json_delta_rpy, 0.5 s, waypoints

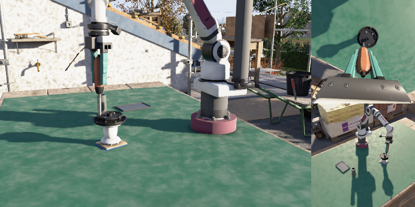R 432 31 216, 3 -2 -100, -50 87 -3, 29. Camera 615 1044 391, -33 -91 -24, -94 34 -1

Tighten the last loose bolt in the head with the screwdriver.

{"arm": {"position": {"x": -0.3, "y": 0.3, "z": -5.8}, "rotation": {"roll": -0.1, "pitch": 0.0, "yaw": 0.0}, "grip": 0.00}}
